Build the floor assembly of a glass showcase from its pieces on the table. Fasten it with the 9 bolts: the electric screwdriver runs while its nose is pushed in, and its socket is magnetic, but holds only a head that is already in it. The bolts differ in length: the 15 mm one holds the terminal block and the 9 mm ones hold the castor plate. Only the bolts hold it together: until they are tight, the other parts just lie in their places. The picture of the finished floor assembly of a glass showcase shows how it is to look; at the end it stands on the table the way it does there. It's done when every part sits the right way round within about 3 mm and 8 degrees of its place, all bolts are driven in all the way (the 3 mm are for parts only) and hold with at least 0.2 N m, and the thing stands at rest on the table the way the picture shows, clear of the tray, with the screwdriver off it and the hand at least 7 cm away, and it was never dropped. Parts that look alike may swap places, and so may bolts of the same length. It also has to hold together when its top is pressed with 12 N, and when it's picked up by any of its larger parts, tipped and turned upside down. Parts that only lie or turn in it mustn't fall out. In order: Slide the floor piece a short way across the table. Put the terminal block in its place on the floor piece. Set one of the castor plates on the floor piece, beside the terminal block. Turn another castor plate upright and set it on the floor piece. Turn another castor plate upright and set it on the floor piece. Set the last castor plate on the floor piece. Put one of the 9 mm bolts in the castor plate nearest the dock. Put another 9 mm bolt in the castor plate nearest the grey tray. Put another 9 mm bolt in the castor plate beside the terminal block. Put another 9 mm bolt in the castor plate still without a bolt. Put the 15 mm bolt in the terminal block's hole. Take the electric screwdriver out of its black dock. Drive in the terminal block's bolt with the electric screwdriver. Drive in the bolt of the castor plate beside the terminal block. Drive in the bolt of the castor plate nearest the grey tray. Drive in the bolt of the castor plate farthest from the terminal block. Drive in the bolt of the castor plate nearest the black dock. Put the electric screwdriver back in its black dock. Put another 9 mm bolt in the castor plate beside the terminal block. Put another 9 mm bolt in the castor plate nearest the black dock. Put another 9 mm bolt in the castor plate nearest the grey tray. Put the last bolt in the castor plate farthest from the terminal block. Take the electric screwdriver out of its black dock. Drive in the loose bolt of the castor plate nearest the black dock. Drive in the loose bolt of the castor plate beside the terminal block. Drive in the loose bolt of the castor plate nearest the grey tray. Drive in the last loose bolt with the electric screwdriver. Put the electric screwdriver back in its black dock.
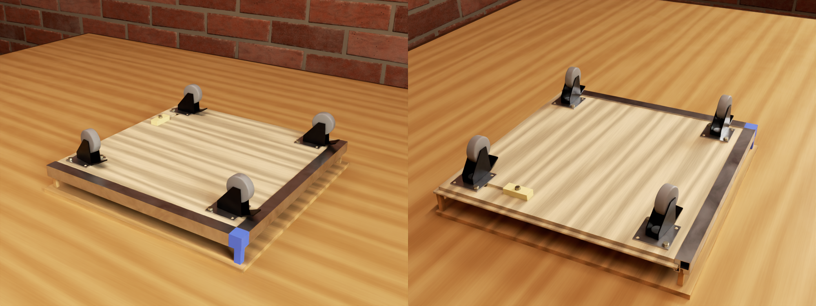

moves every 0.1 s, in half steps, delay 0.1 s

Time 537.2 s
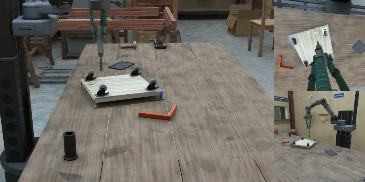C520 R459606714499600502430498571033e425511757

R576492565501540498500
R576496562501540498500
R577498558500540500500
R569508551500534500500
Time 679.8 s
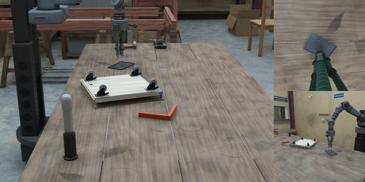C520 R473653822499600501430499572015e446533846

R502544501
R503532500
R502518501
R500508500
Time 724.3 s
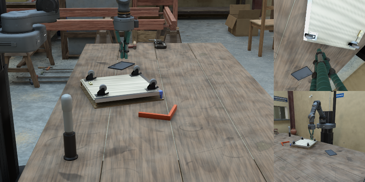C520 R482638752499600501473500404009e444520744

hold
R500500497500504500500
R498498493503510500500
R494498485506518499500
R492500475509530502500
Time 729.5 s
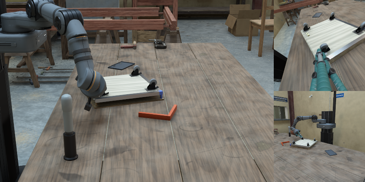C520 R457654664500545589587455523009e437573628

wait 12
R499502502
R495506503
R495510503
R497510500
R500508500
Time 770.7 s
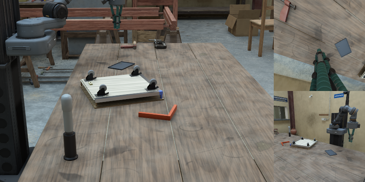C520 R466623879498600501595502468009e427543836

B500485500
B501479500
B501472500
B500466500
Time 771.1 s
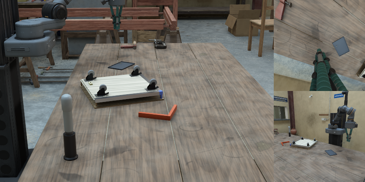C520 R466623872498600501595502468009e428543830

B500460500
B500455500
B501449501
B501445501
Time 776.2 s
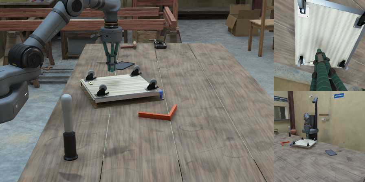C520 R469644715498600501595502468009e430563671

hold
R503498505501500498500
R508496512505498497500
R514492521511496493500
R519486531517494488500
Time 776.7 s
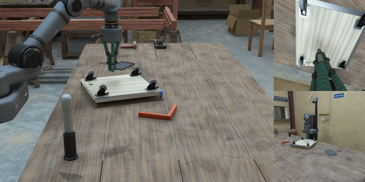C520 R469644716499600502595501468009e430563671

R527480543521492484500
R534476553525490479500
R539474560529488477500
R541472564530488476500
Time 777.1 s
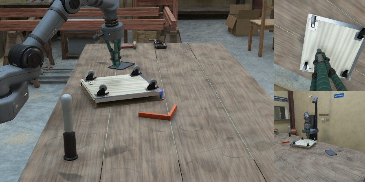C520 R475640725510598518596494474009e428559669

R541472564530490476500
R541472564529490474500
R539474560529490474500
R537476556529488474500
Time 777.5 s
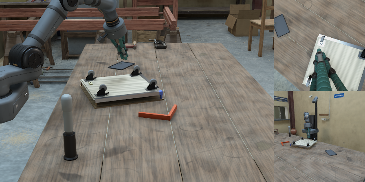C520 R484634739525588539596482479009e427557667

R532480547526484477500
R526486531524480483500
R518494512520476488500
R513502493518474491500
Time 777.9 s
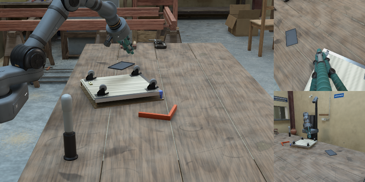C520 R491630750533574558594470486009e430557664

R505510481518470494500
R500514472518466497500
R497514469518464497500
R496514471519464495500
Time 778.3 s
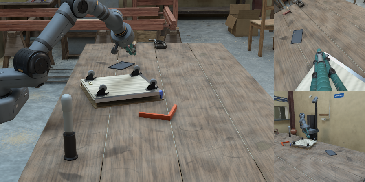C520 R493631746523565573594465501009e440563650

R495520475518468494500e536554452
R498530477517474495500
R499542486513480497500
R500552490510488498500
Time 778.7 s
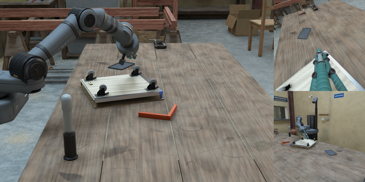C520 R492636741508554584590460517009e448574640

R499558494507492498500
R498558499
R500548500502500501500
R498538499
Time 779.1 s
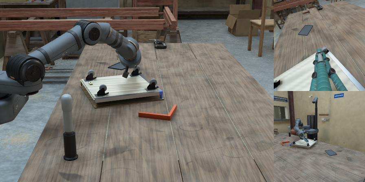C520 R492648739503550587588457521009e452586638

R500524497
R501512498
R501504498
R500502500
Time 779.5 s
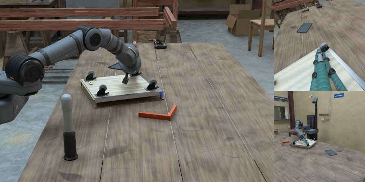C520 R492654739503549587588458521009e452591638

hold
hold
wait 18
R500502500
R497504503
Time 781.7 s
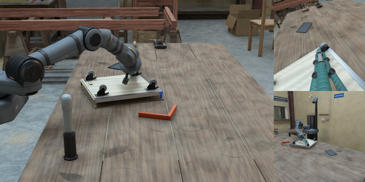C520 R492654739504550587588458521009e452591638

R495506506
R496508505
R500508503
R502506501
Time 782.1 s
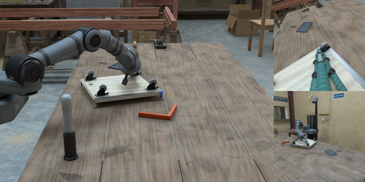C520 R492655740504550587588458521009e452592639

R500504500
hold
R500502500
hold
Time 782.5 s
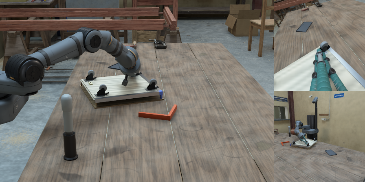C520 R492656740504550587588458521009e452593639

R502504501
R500502503
hold
hold
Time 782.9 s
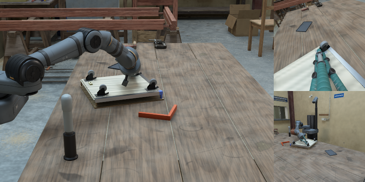C520 R492656740503550587588458521009e452593639

hold
hold
hold
R500502503
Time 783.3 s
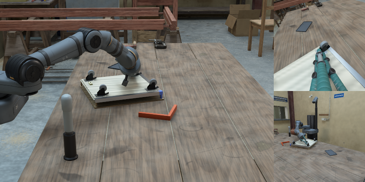C520 R492656740504550587588458521009e452593639

hold
hold
hold
hold
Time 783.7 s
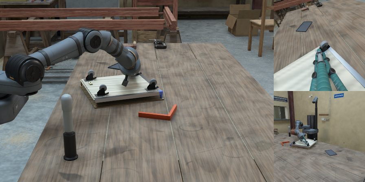C520 R492656740504550587588458521009e452593639

hold
hold
hold
hold
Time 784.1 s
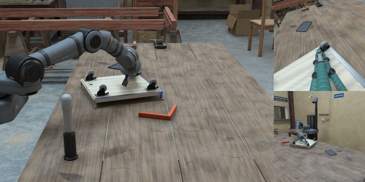C520 R492656740504550587588458521009e452593639

hold
hold
hold
R500502503500500500504
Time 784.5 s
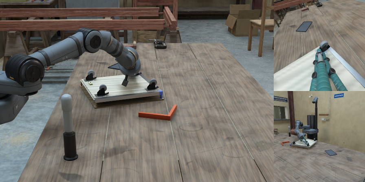C520 R492656740504550587588458521009e452593639

hold
hold
R497504500
R496502499
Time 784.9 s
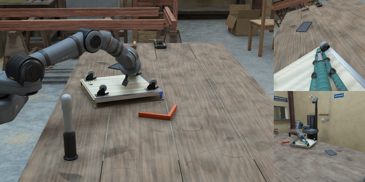C520 R492656740504550587588458520013e452593639

R493502499
R494504498
R494502498
R495500496
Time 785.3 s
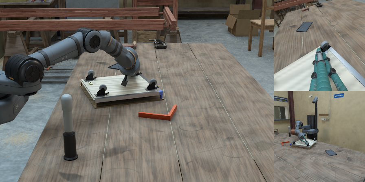C520 R491656740504549587588457520014e451593639

R497496495
R499492492
R500484490
R502478491
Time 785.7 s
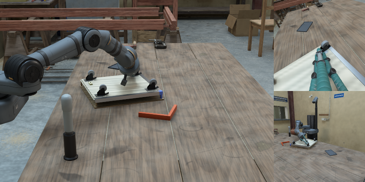C520 R491655739504550587588458521014e451591638

R502468494496500502500
R505460497490500502500
R506448499479498501500
R505444504469498500500
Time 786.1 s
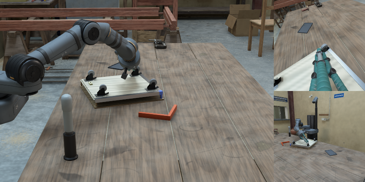C520 R492647737503554584589460523013e451585637

R501446506463500501500
R498454506463500501500
R499460504466500501500
R502470501470502502500
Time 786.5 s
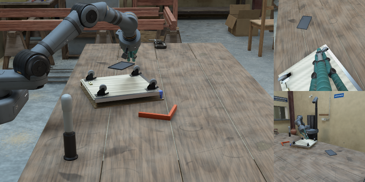C520 R491636738501574568588468534014e448570647

R503484500482502500500
hold
hold
hold
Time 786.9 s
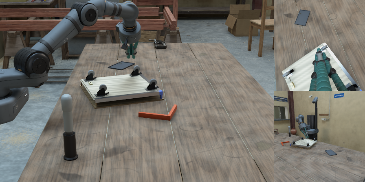C520 R491633738501581559589472536013e447570655

hold
R499500502
hold
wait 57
B500504500
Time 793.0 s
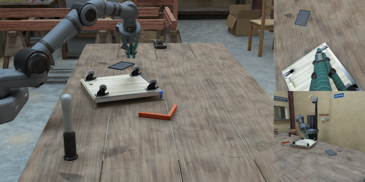C520 R491633738501581559589472536013e447570655

B500510500
B500518500
B500525500
B499532500
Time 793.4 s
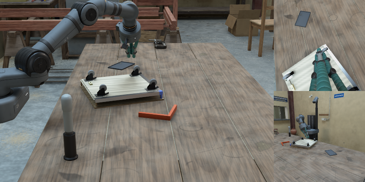C520 R491632742501580559589472536013e447570659

B499538500
B500544500
B500550499
B500555499
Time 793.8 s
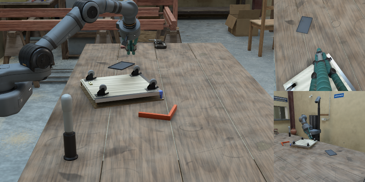C520 R491632756501580559589472536014e447570675

B500559500
B499562500
B499565500
B500568500
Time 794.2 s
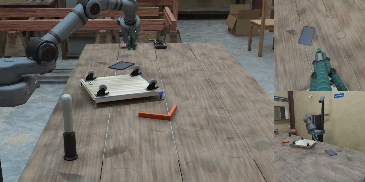C520 R491633785501581559589472536014e446570701

B499570499
B499570499
B500570500
B499569500
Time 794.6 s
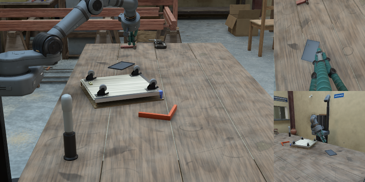C520 R490633815501581559589472536013e446570732

B499568499
B500566499
B499563500
B499559500
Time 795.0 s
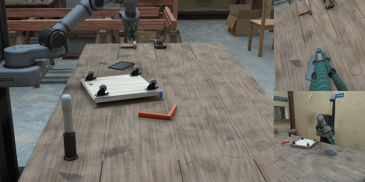C520 R490633845502581559589472536013e445570762

B500554500
B500549500
B499544500
B499538500
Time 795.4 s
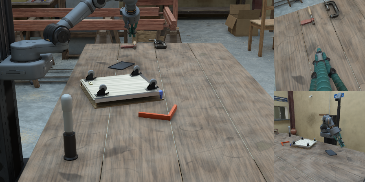C520 R490633870501581559589472536014e445570786

B500532500
B500525499
B500518499
B500511500
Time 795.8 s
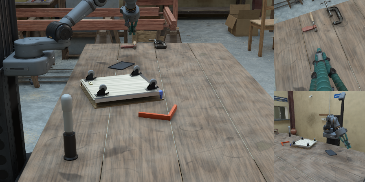C520 R490633885502581559589472536014e445570801

hold
hold
hold
hold
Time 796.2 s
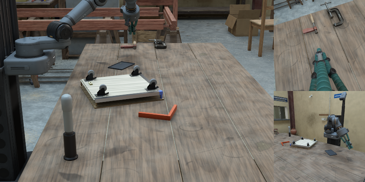C520 R489633887502581559589472536013e445570804

hold
hold
hold
hold
hold
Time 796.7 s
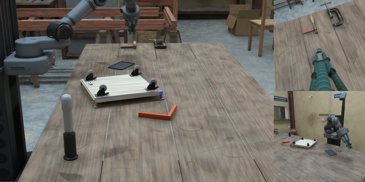C520 R490633887502581559589472536014e445570804

hold
R500500500500500500495
R498500499500504503500
R498502496498508506500
R498502490496516512500
R496502486496524517500
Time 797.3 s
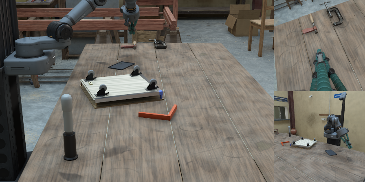C520 R489633887502581559591474533007e444569804

R494504482494534523500
R492506475492544529500
R489506473491550534500
R490506471489554535500
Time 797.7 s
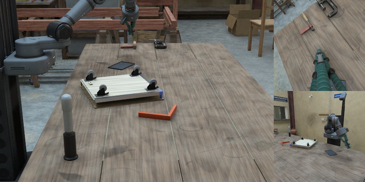C520 R488634883501584554599492509007e443567803

R491504470489556535500
R490506468489556532500
R488506470489556532500
R488506470488558531500
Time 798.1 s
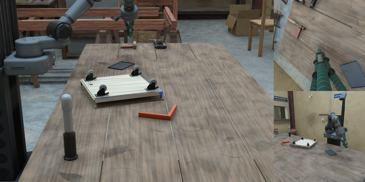C520 R486635876500588547593517467007e441563803

R490506471487558528500
R490506471489560527500
R490506471489560527500
R491504470487560525500
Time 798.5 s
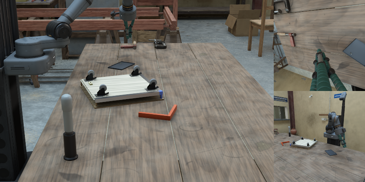C520 R483636870499592539563531429007e439561803

R488506470488560524500
R490506468489562522500
R490506468488562521500
R490508468486562520500
